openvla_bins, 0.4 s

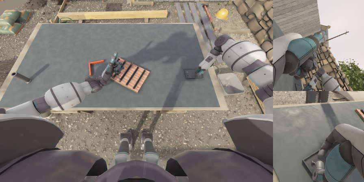R 535 -142 819, 12 49 86, -83 52 -18, 0, tips 24 44 133, 27 73 136, 9 54 93. L -65 -140 595, 93 6 -37, -18 94 -30, 0, tips 85 -118 98, 31 -45 82, 7 -42 72. Base. Head 0 68. Camera 725, 0 -38 -93

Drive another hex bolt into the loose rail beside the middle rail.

128 128 128 128 128 128 0 128 128 128 128 128 128 128 128 128 127 127 128 128 128 128 0 128 128 128 128 128 128 128 128 128 128 128 128 128 128
